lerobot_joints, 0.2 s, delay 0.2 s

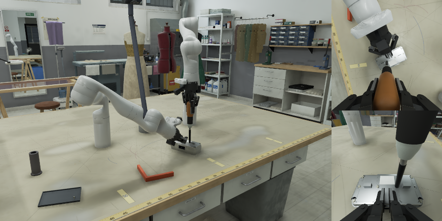R joints -28 76 -62 110 11 26 90, 399 -18 67, -25 78 -57, 95 31 0, 8. L joints 50 25 13 88 -5 68 -119, 411 21 240, 1 1 -100, -99 14 -1, 36. Camera 1424 -866 599, -78 56 -27, 58 81 0
{"right_j1.pos": -27.7, "right_j2.pos": 75.5, "right_j3.pos": -62.1, "right_j4.pos": 109.7, "right_j5.pos": 11.3, "right_j6.pos": 26.5, "right_j7.pos": 90.3, "right_grip.pos": 9, "left_j1.pos": 50.4, "left_j2.pos": 24.9, "left_j3.pos": 13.1, "left_j4.pos": 87.7, "left_j5.pos": -5.1, "left_j6.pos": 68.1, "left_j7.pos": -118.5, "left_grip.pos": 42}

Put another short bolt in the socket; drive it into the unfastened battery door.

{"right_j1.pos": -27.4, "right_j2.pos": 76.1, "right_j3.pos": -61.4, "right_j4.pos": 109.5, "right_j5.pos": 11.7, "right_j6.pos": 25.9, "right_j7.pos": 90.5, "right_grip.pos": 11, "left_j1.pos": 50.3, "left_j2.pos": 25.5, "left_j3.pos": 13.0, "left_j4.pos": 88.9, "left_j5.pos": -5.4, "left_j6.pos": 66.3, "left_j7.pos": -118.3, "left_grip.pos": 23}
